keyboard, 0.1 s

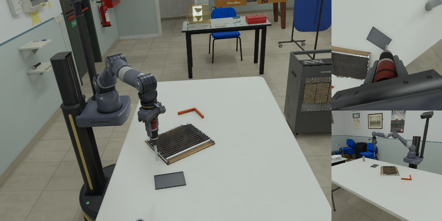R -123 677 1063, 0 100 0, -55 0 -83, 37. Base. Camera 986, -5 48 88, 100 10 0

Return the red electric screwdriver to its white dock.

> x36 B -1 -10 0.0
